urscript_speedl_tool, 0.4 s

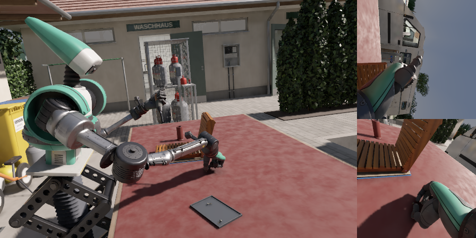R 89 478 1010, -25 95 19, 60 0 80, 0, tips 17 36 106, 18 59 107, 6 43 74, -10 40 66, -21 39 59. L -118 138 1365, 37 -74 -56, -91 -18 -37, 0, tips 67 -95 79, 22 -48 81, 5 -45 79, -12 -42 78, -30 -50 79. Base. Camera 481, -2 22 97, 100 9 0

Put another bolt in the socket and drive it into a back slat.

speedl(in_tool([-0.006, -0.001, 0.009, 0.00, 0.00, 0.00]), a=5) # right
rq_move(254) # right
set_thumb([0.000, 0.000, 0.000]) # right
set_index([0.000, 0.000, 0.000]) # right
set_middle([0.000, 0.000, 0.000]) # right
set_ring([0.000, 0.000, 0.000]) # right
set_little([0.000, 0.000, 0.000]) # right
speedl(in_tool([0.000, 0.000, 0.000, 0.00, 0.00, 0.00]), a=5) # left
rq_move(255) # left
set_thumb([0.000, 0.000, 0.000]) # left
set_index([0.000, 0.000, 0.000]) # left
set_middle([0.000, 0.000, 0.000]) # left
set_ring([0.000, 0.000, 0.000]) # left
set_little([0.000, 0.000, 0.000]) # left
set_base([0.000, 0.000, 0.000])
